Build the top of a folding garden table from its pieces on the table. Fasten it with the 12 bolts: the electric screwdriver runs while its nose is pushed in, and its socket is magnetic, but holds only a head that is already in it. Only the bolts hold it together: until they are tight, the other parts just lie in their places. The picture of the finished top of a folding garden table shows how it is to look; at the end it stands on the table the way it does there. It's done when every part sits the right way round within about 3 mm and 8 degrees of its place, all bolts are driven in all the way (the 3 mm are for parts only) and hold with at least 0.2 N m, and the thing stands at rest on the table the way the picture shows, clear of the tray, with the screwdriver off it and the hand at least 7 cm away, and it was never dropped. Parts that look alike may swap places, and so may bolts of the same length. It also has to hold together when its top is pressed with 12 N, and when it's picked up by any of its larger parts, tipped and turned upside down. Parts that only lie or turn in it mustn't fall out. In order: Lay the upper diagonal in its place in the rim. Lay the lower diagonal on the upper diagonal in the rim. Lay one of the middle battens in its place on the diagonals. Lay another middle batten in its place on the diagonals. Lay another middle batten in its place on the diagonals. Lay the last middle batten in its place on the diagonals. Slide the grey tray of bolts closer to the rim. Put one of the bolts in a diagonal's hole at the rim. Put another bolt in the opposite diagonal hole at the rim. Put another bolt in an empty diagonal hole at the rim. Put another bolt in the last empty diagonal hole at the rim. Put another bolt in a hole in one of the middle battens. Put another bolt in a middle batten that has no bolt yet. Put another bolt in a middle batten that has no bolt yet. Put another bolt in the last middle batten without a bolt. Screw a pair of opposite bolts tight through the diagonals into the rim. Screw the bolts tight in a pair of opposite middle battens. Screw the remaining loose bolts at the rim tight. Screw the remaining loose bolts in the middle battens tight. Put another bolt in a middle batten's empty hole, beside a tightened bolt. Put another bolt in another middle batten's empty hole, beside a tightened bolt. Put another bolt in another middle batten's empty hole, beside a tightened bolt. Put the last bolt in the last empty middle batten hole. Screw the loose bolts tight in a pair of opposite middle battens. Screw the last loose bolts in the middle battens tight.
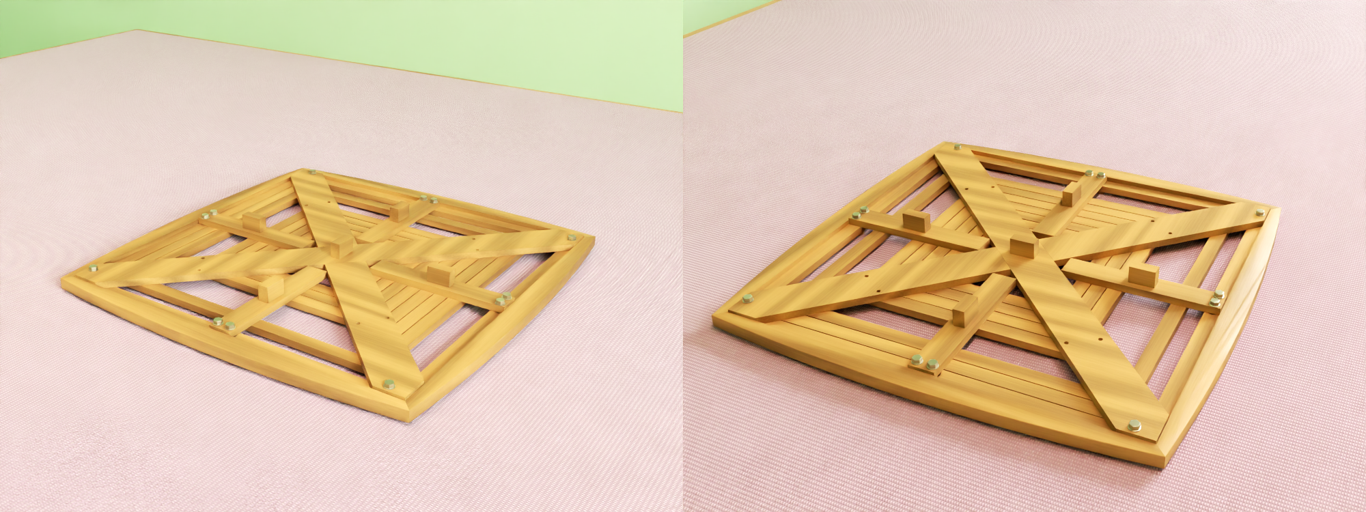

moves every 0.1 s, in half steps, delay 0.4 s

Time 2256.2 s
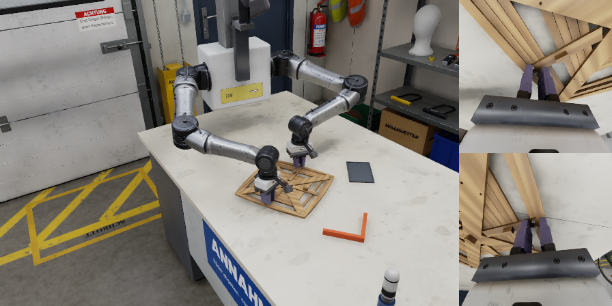C530 R523717531499600501436500423017e451659565 L562717587499600499402499478014e627654634

L498502500500572500500e498488494
L500502500500562500492
R500500500 L500502500500542500500
R500504500
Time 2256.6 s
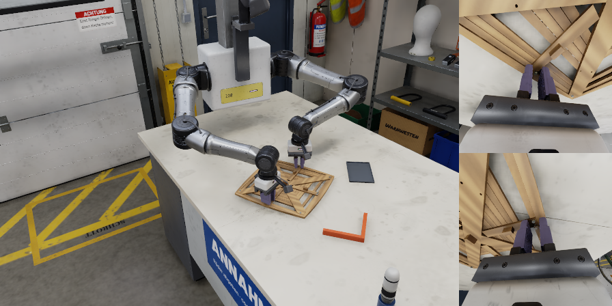C530 R523717531499600501436500423017e451659565 L562718586499600499401499513014e626654634

R500506500500534500500
R500504500500580500500
R500504500500606500500 L500502500
R500504500500612500500 L500506500500502500500
